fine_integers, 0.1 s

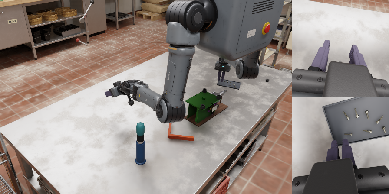R 326 -469 801, 0 0 -100, -90 -43 0, 11. L 537 261 868, 85 7 -53, 8 -100 0, 46. Base. Camera -548 886 1616, 66 -53 -53, -62 -78 1
32611,-46892,80137,26526,-16791,-52,1129,53688,26070,86801,-27063,-1121,-15074,4605,0,0,0

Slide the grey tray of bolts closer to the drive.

32940,-46745,79637,26886,-16208,-51,9,53739,26035,86831,-27067,-1119,-15078,4605,-1,-1,0
